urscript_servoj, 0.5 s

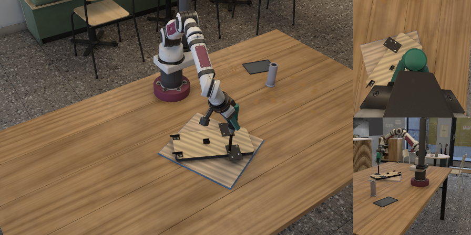R joints 19 48 68 0 93 -148, 475 -45 166, -2 49 -87, 100 4 0, 30. Camera 1183 -754 1045, -63 42 -65, 55 83 0
servoj([0.3314, 0.8323, 1.1807, 0.0051, 1.6255, -2.5884])
rq_move(161)

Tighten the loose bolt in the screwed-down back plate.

servoj([0.3376, 0.8287, 1.1879, 0.0049, 1.6242, -2.5945])
rq_move(255)
